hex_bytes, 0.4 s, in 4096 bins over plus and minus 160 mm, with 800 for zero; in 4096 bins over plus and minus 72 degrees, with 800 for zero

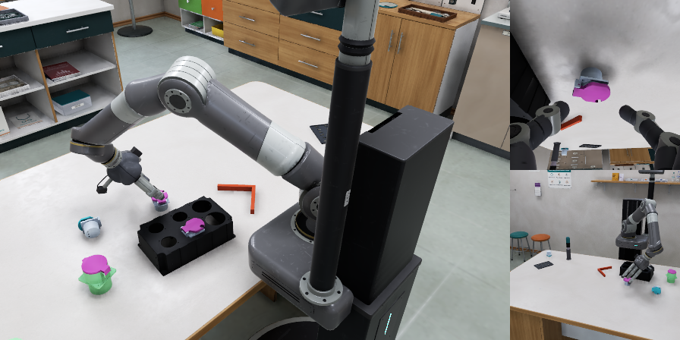R -320 821 1085, 41 83 38, -62 -5 78, 69, tips 0 -48 176, 30 123 158, 0 45 177, -30 123 158. Base. Camera 915, 1 57 82, 100 -1 0

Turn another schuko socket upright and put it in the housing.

75881D80473E9FB5CB8268008008008008067F1800800800800800800800800800
